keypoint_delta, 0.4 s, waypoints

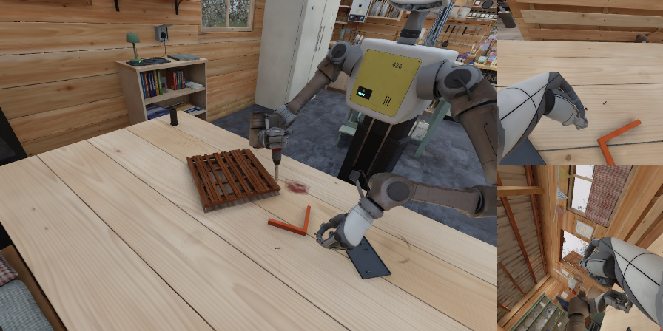R 178 308 631, 80 -37 -47, -57 -25 -78, 0, tips 25 82 120, 25 84 100, 6 44 76, -12 36 69. L 252 522 417, -45 82 36, 40 -18 90, 0, tips 19 -44 122, 20 -55 123, 7 -49 69, -11 -46 61. Base. Camera 605, 5 57 82, 100 -9 0

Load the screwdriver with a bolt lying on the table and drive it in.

R472522454462447488452455483t503514489i500494499m500501496r499503496 L508490490482489501482488501t500497499i501505497m500500500r500500500 B500500500
